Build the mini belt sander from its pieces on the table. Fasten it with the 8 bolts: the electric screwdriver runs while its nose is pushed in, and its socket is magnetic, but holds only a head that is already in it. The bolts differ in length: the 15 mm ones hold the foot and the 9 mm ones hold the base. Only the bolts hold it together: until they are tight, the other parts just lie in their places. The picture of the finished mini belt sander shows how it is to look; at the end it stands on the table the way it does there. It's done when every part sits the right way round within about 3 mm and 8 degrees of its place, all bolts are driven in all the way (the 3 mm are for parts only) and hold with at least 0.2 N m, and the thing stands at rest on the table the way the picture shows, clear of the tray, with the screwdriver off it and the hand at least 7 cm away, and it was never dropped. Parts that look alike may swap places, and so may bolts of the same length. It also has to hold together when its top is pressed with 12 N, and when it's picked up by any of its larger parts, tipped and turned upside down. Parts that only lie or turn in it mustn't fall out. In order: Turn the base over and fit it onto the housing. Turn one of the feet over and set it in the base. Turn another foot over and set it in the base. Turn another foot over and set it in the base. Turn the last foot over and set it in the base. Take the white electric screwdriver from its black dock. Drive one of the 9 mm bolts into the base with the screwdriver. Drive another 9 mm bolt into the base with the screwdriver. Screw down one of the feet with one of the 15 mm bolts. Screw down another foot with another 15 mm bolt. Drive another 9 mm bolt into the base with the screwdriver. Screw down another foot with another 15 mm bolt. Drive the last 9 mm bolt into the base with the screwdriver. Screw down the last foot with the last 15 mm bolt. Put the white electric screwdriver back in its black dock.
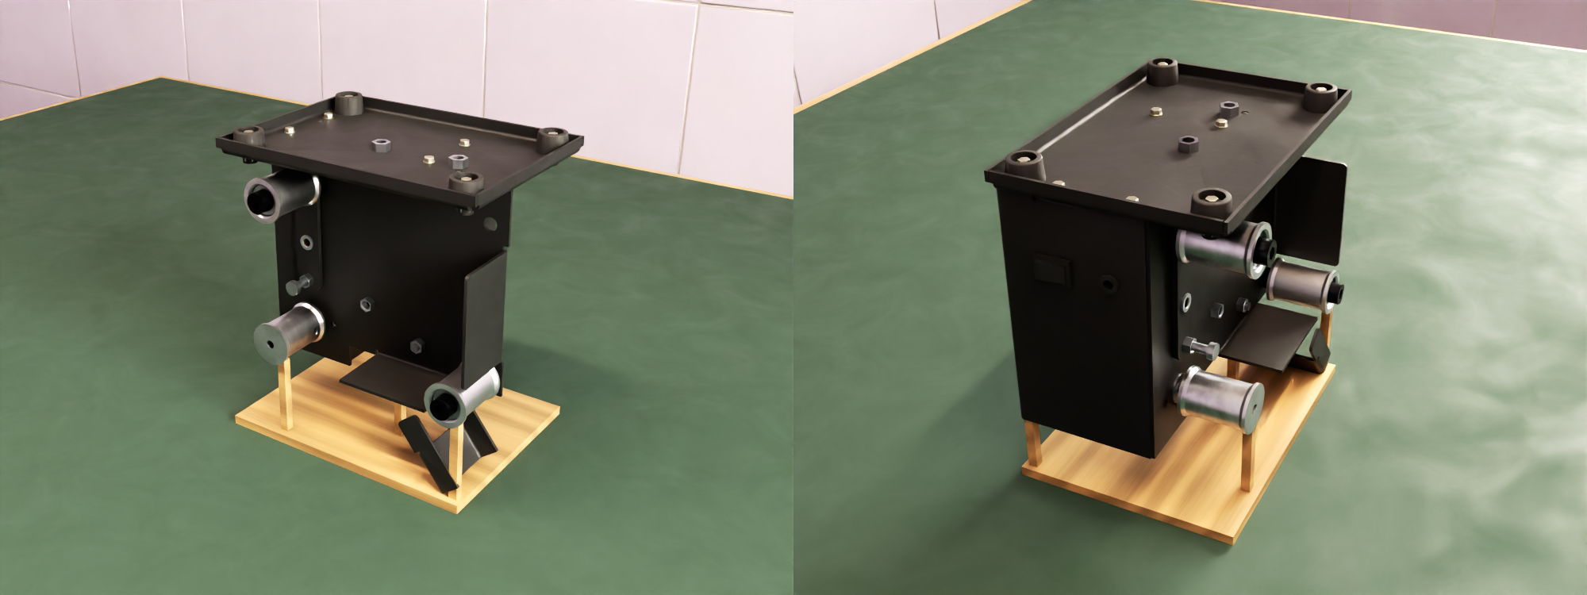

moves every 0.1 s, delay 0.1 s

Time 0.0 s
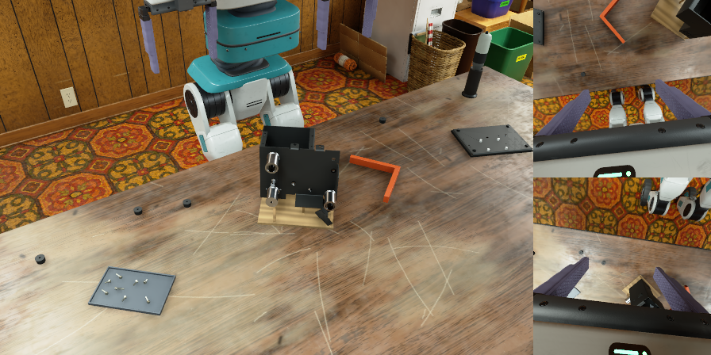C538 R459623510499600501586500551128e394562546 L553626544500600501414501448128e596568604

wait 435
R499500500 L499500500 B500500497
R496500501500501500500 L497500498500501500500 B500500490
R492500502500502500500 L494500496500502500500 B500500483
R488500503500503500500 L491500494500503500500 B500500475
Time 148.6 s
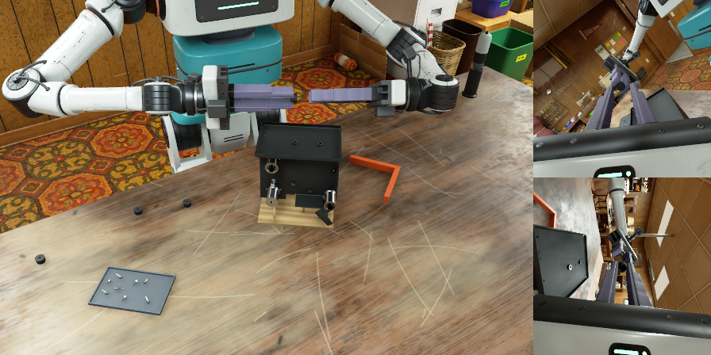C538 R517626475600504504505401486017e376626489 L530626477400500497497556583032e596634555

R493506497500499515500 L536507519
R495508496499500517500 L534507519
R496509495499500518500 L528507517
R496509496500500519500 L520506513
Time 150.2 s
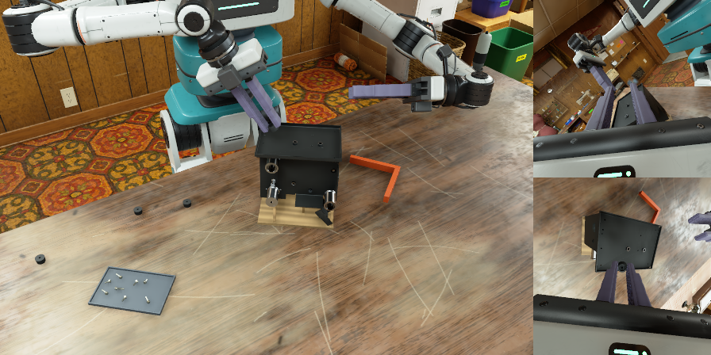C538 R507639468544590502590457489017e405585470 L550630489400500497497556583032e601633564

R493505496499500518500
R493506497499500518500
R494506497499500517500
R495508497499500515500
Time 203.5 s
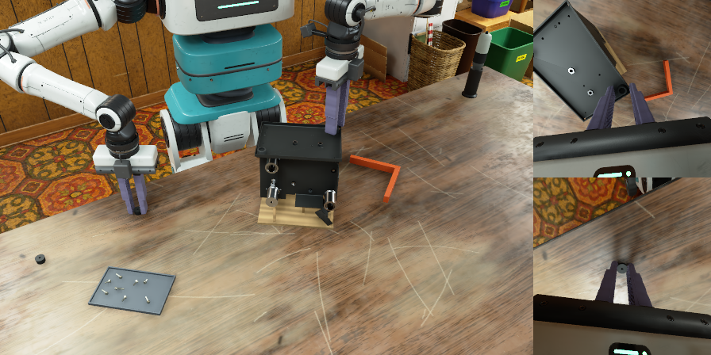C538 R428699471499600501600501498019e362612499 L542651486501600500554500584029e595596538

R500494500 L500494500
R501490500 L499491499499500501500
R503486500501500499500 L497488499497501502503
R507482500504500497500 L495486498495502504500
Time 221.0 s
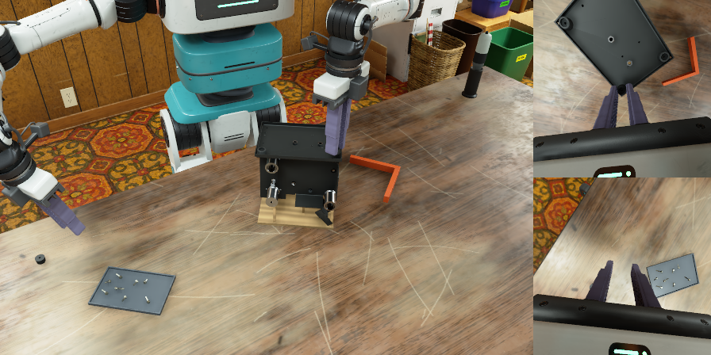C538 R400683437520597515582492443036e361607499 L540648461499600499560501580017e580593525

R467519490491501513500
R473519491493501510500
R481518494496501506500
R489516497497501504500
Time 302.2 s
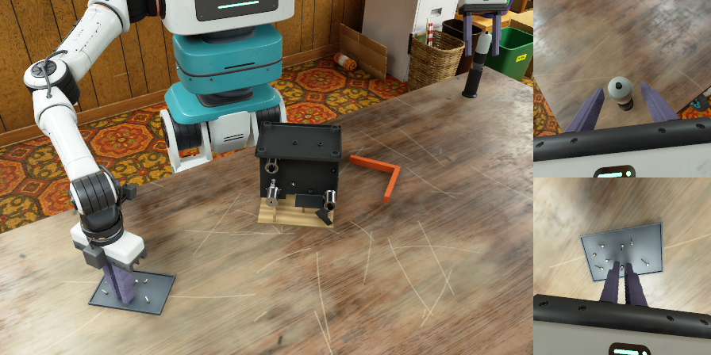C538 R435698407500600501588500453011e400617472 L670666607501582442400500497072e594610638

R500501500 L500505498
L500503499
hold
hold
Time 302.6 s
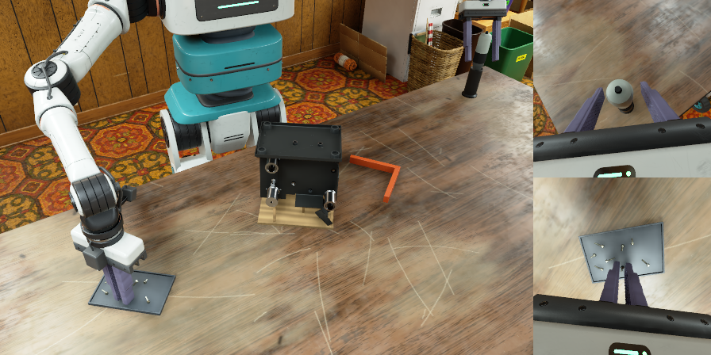C538 R435699407500600501588500453011e400617472 L670668605501582442400500497072e594610638

R500500500500500500496 L500500500500500499460
L500500500500500499460
L500499501500500500460
hold
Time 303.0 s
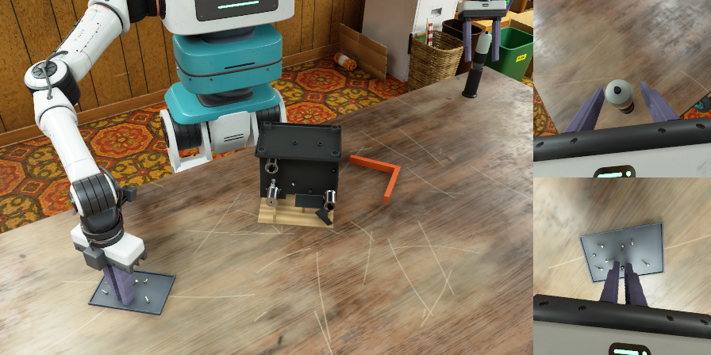C538 R435699407500600501588500453011e400617472 L669668606502582442400501497062e593611638

R500500500500500500497 L500500499500500500460
L500500499500500500490
L500500499500500500490
L500500499500500500490
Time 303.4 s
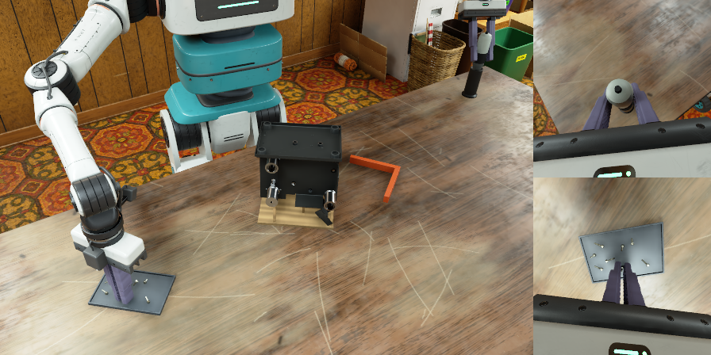C538 R435699407500600501588500453006e400617472 L670668606502582442400501497037e593610638

hold
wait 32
R500498500
R500496500
R503494504
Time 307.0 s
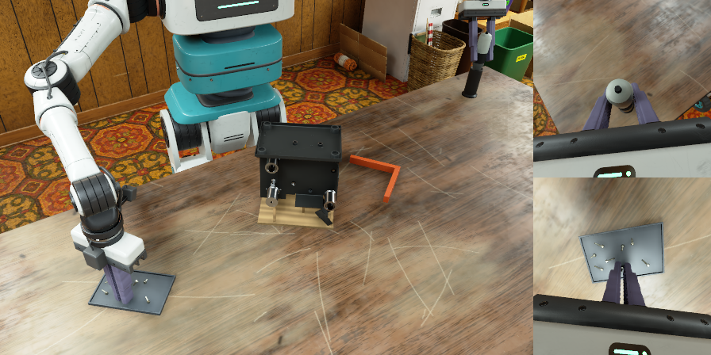C538 R435699407500600501588500453006e400617472 L670668606502582443400501497037e593610638

R506495507
R506500507
R505504505
R503505503
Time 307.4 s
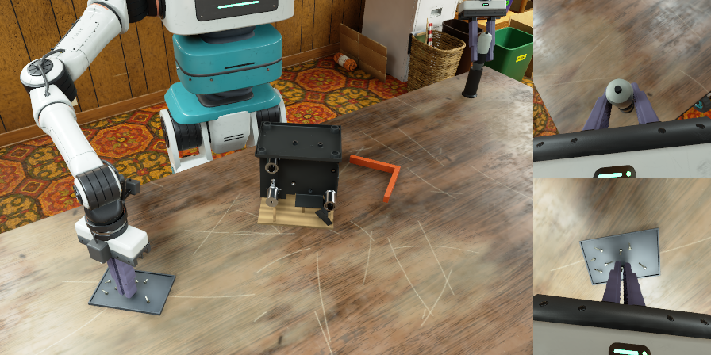C538 R437697410500600501588500453006e398616473 L670668606502582443400501497037e593610638

R501504501500500500506
hold
R500501500
hold
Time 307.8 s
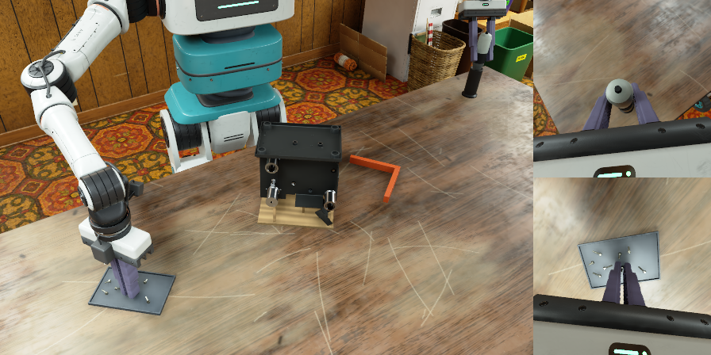C538 R437698411500600501588500453009e398617473 L670668606502582443400501497037e593610638

hold
hold
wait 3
R499501499
R498501497
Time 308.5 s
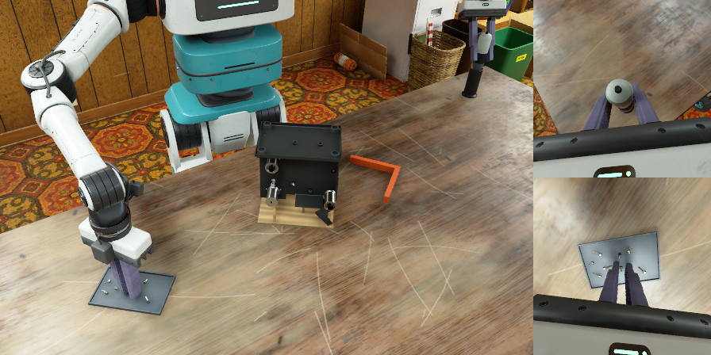C538 R437699410500600501588500453012e398617473 L670668606502582443400501497037e593610638

R497501495
R497501494
R497502494500501500500
R498501496
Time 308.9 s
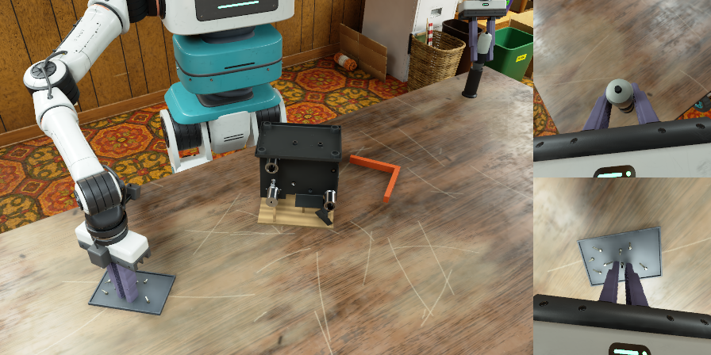C538 R436699408500600501588500452012e400617472 L670668606502582443400501497037e593610638

R499500498
hold
hold
R500500500500500500488
hold
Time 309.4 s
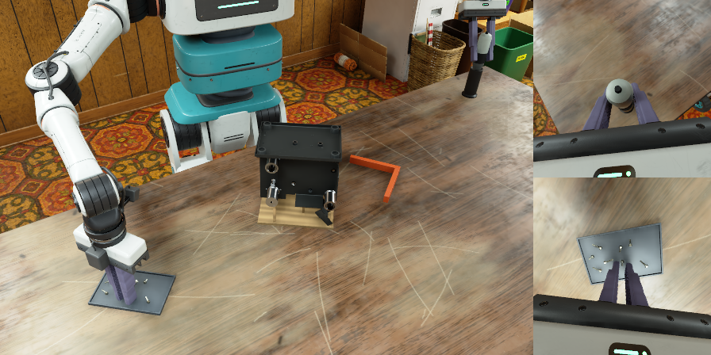C538 R436699408500600501588500452012e400617472 L670668606502582443400501497037e593610638

hold
hold
hold
hold
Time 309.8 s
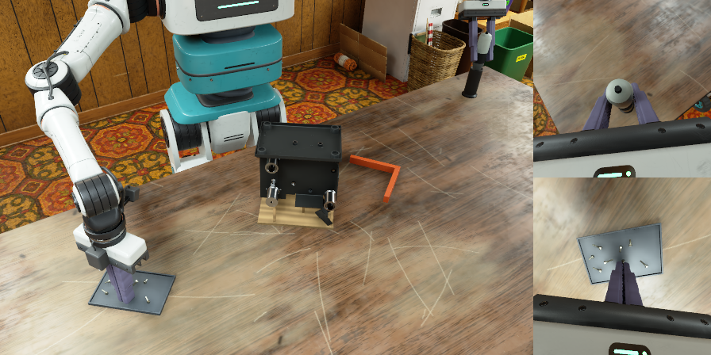C538 R435699408500600501588500452002e400617472 L670668606502582443400501497037e593610638

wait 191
L500498500
R500498500 L500495500
R502493502501500499500 L500488500
R504487504502501498500 L500481500
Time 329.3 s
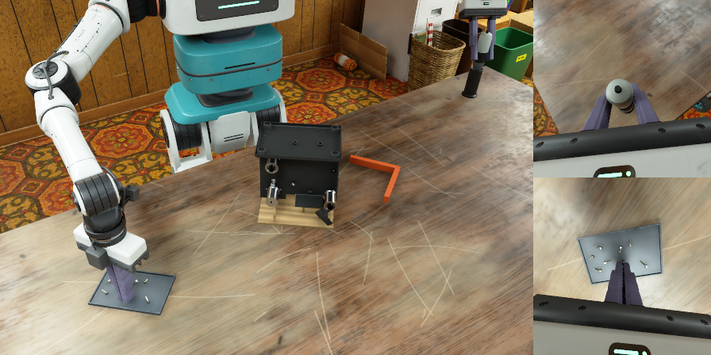C538 R436699408500600502588501452002e400617472 L670667606502582442400501497037e593610638

R509481508504502496500 L500472500
R514476512507502494500 L500466500
R518473517510503492500 L499465500
R522470521512504490500 L500465500
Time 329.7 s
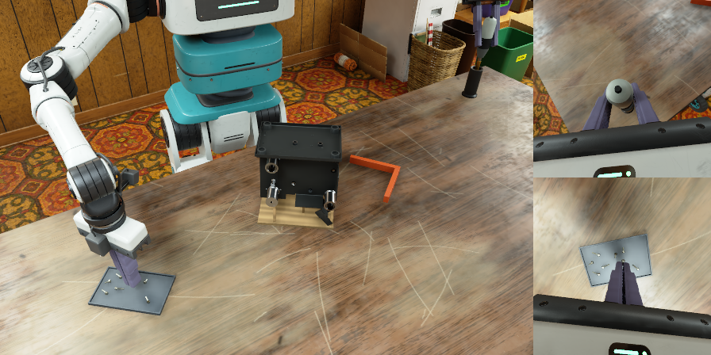C538 R442688413509599511586498449002e399613472 L670653606502582443400501497037e594605639

R524468523513505489500 L500467500
R525468524513505489500 L499469499
R526467524514505488500 L496473496
R525465523514505488500 L491476491
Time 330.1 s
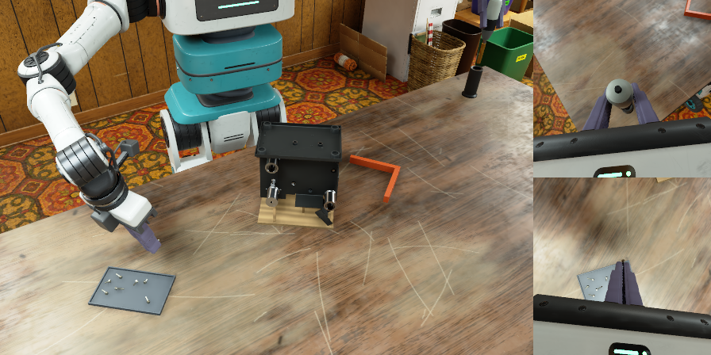C538 R453673424527592528581494441002e399611471 L669639605502582443400501497037e595601638

R525465523513504488500 L485479484500499500500
R525465523513504488500 L478482479
R525466523514505489500 L472484473499498500500
R526467523514505489500 L469486468
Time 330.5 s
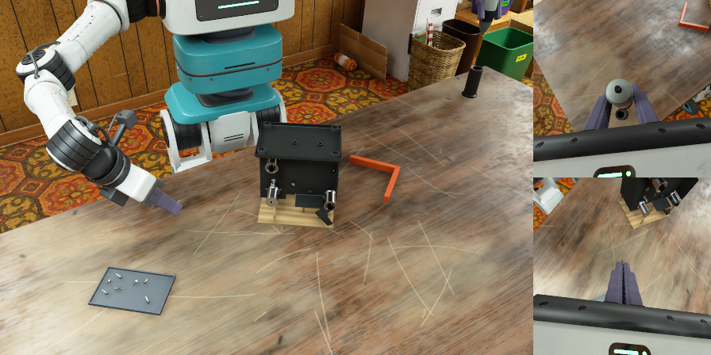C538 R464658434544579543575493434002e398611471 L660631596504582443400501495037e588603645

R528470524513505488500 L467487465499499501500
R528475525513505488500 L466487464499499501500e489508508
R529482527514504488500 L465488464499498500500
R531488529514504488500 L465489464499498501500
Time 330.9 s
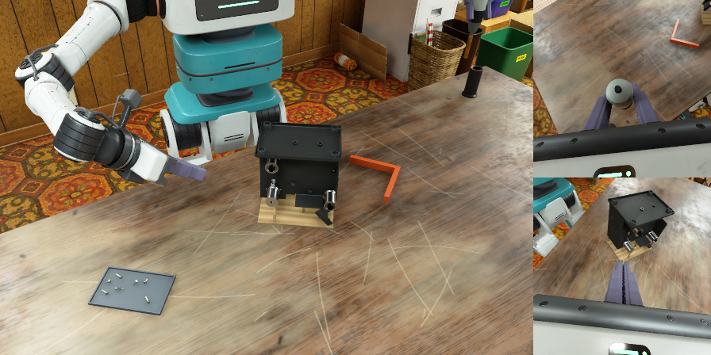C538 R475647443558563552570494429002e397613472 L648627582505582443400501493037e584605649

R533493530513505488500e491516508 L466489464499499501500
R533494529513505488500 L467488464499499500500
R531494527512505489500 L467488464499498500500
R528494524511505490500 L467488464499498501500e507499495
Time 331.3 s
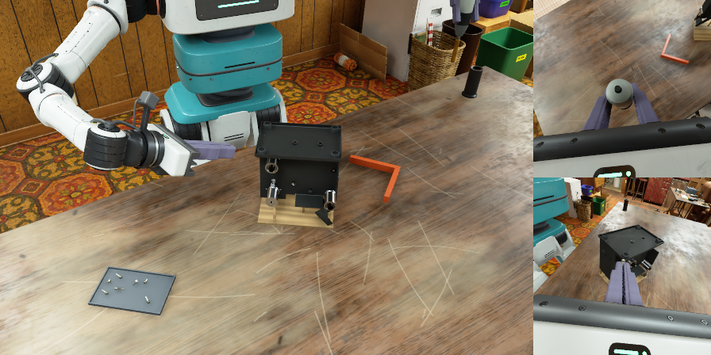C538 R489644457571540558564498423002e394620476 L633622567507582443401501489037e581605650

R523493521509504491500 L468488464499499501500
R518493516507503493500 L468488464499499500500
R511495509505502496500 L467487464500498500500
R504496504 L466487464
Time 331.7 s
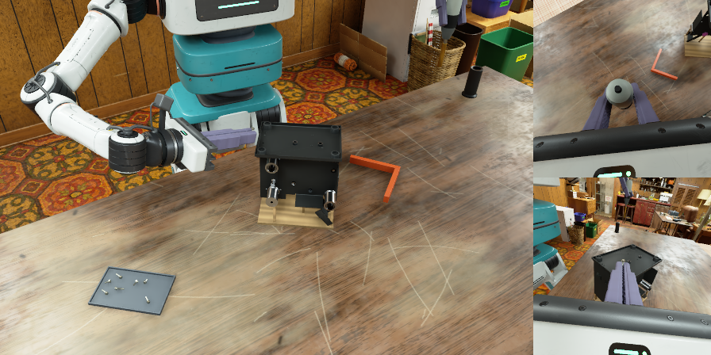C538 R498641465578524558560501420002e392627479 L618618551509582443401501486037e585603647

R501498501 L466487463499499501500e523493477
R500499500 L467486464499498501500
L467486465499498500500
L465488465
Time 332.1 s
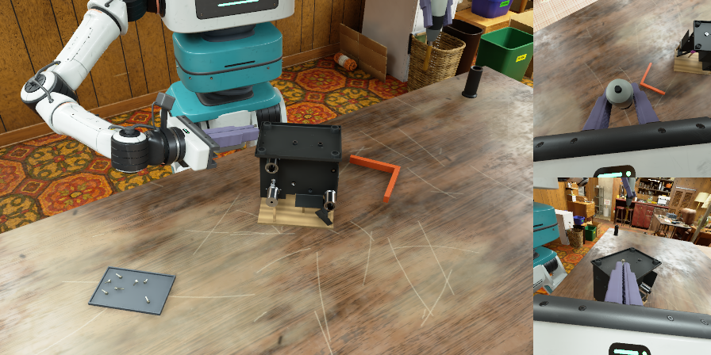C538 R499640466578523558559501420002e393627479 L604612534510582444401501483037e596599637

L463489466499498500500
L461491469
L459493472500498501500
L459494473500498501500
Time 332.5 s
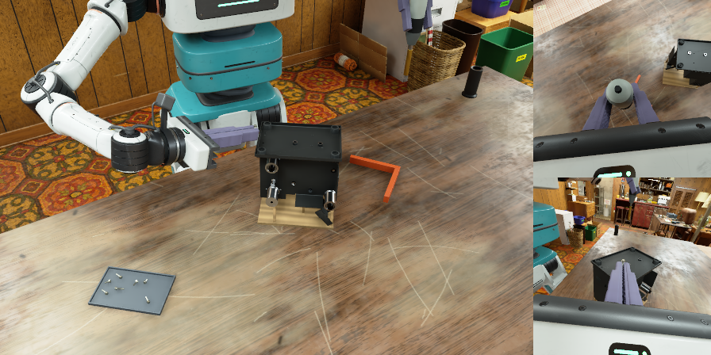C538 R499640465578523558559501420002e393627479 L587608520512582444402501480037e607594618

L459494472
L458494471499499500500e504484434
L458495472499498500500
L458496472500498500500
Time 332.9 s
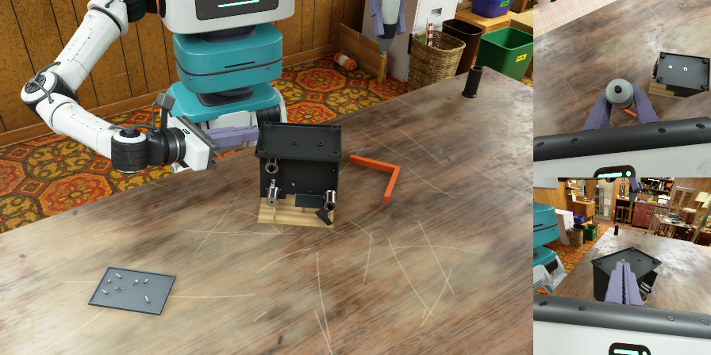C538 R499640465578523558559501420002e393627479 L569606507514582444403501477037e613588589

L457496472500498501500e484478440
L456496472e479472449
L457494472499499500500e475470455
L458493472499498500500e471468462
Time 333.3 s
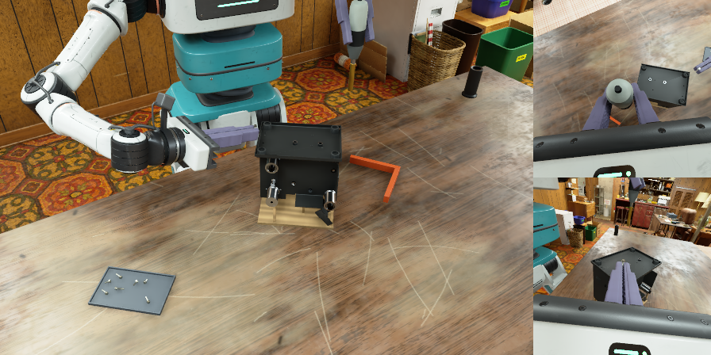C538 R499640465578523558559501420002e393627479 L550605494516582445403501474037e606578562

L458493472
L458493472499499501500
L459494472499499501500e463483466
L459494473499498500500
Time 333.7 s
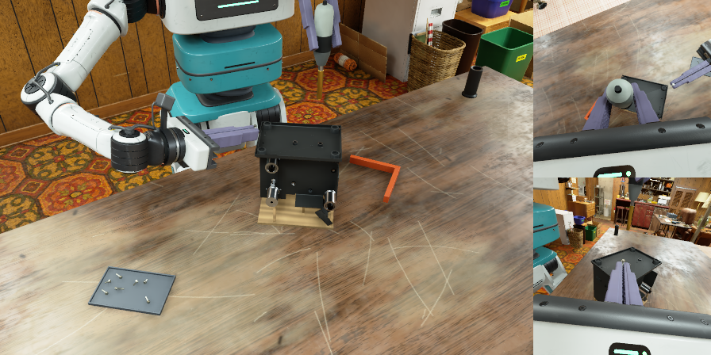C538 R499640465578523558559501420002e393627479 L530602480518582445404501471037e587565540

L458494473
L458496473499499501500
L461497474499499501500
L464499477500499501500
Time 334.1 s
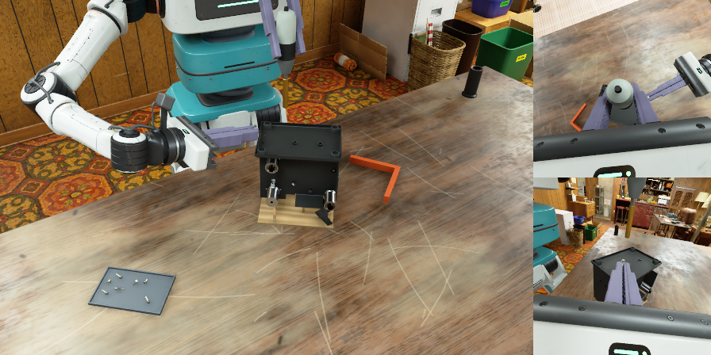C538 R499640465578523558559501420002e393627479 L514601470519581445405501468037e573561531

L471500481500499500500
L479501485499499500500
L488501490e487498496
L494502495
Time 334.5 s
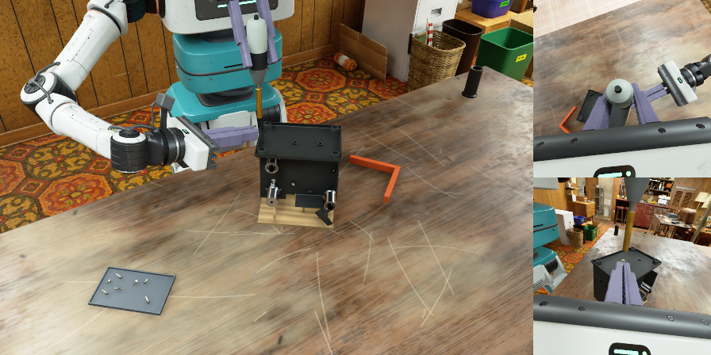C538 R499640465578523558559501420002e393627479 L502602462521581446406502466037e558560523

hold
L500500500
hold
L500499500
hold
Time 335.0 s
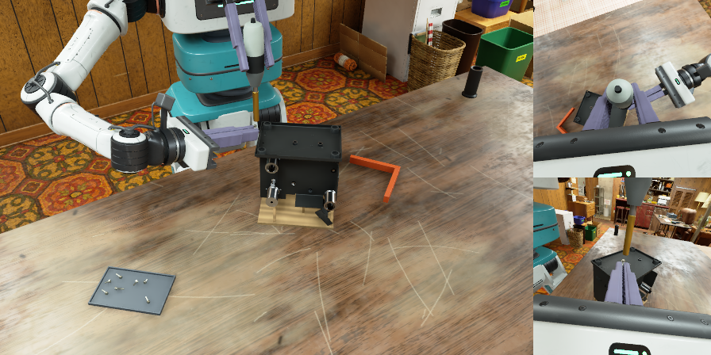C538 R499640465578523558559501420002e393627479 L501602461520581445406501467037e557560523

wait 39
L499501501
L499503501
L498504501
L498504501
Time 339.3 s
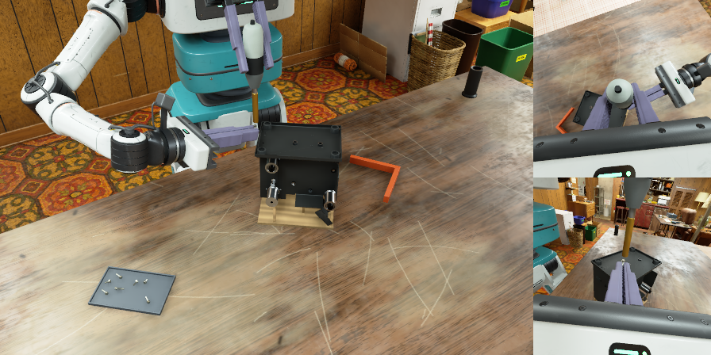C538 R499640465578523558559501420002e393627479 L501603461520581445406501467037e557561523

L498503501
L499502500
L500501500
L501501501
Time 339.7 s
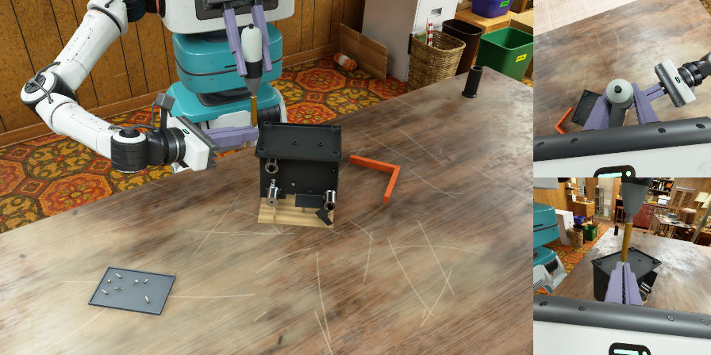C538 R499640465578523558559501420002e393627479 L500605461520581445406501467037e557562522

hold
L499500501
L499500500
R500499500 L500500500
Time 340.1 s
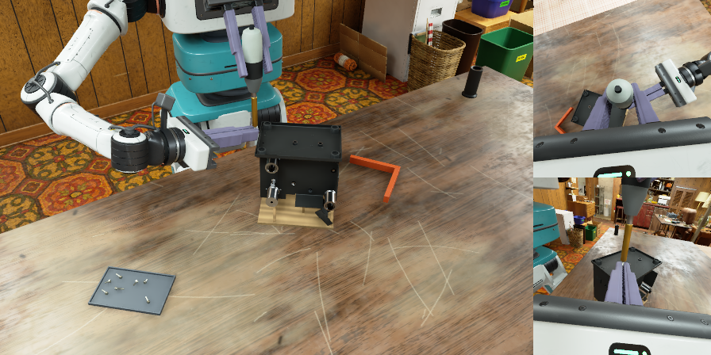C538 R499640466578523558560501420002e393627479 L500605461520581445406501467037e557562522

L500500500500505501500
L498500500500512500500
L497501500500516500500
L497501500501517500500
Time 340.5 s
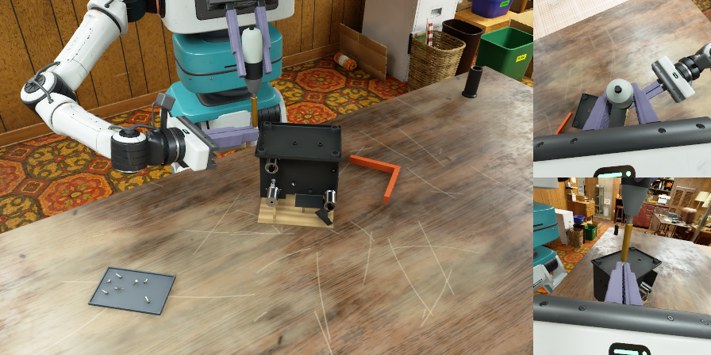C538 R499640465578524558559501420002e392627479 L500605461512581443402501481037e562564523

L497501500501517500500
R500498500501500499500 L497501500500517500500
L497501501500517500500e518508506
L498501501501517500500
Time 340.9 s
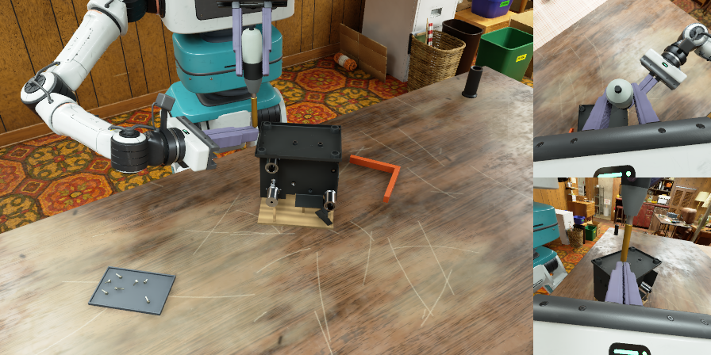C538 R499640465578523558559502420001e392627479 L499606461498581442400501504037e568567524

L499501501501512500500
hold
hold
hold
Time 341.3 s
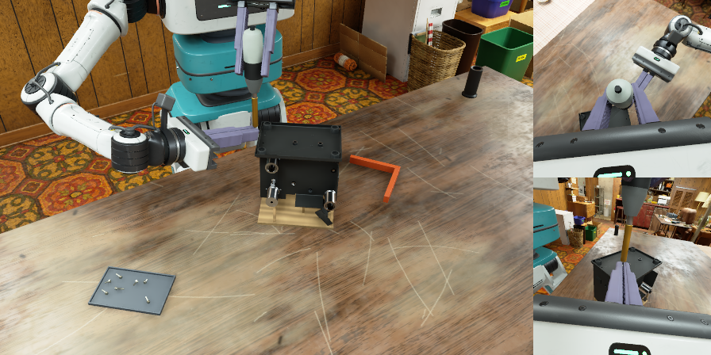C538 R499640466578523558559502420001e393627479 L498606461490581443402501518037e573569526

hold
L500500500
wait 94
R500500500500500500514
R500500500500500500510
hold
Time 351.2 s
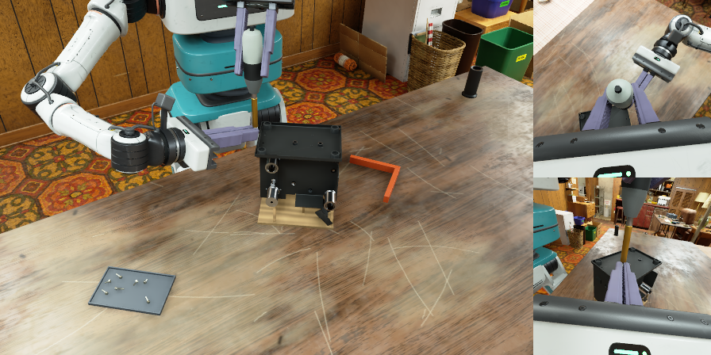C538 R499640466578523558559502420002e393627479 L498606461490582443402501518037e573569526

hold
hold
hold
hold
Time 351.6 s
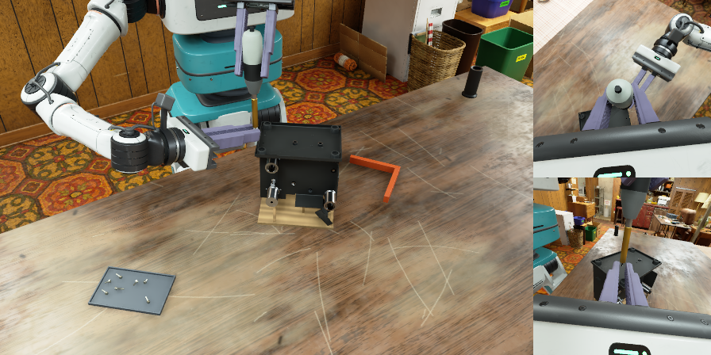C538 R499640465578523558559502420012e393627479 L498606461491582443402501518037e573569526

R498500499
R495500497499500500500
R491500494498499501500 L501499501
R488503490497498502497 L503500502
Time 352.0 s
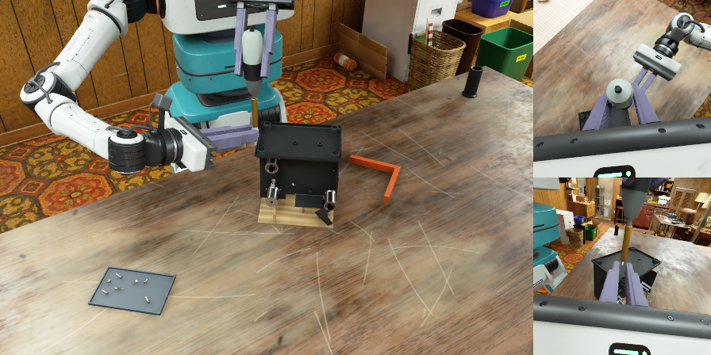C538 R497640464578524558560501420012e392627479 L498606461490582443402501518037e573569526

R484508487495497504500 L507502504
R480513485492496506506 L513503507
R478518484489495508500 L519504510
R477521483488494509500 L523505511
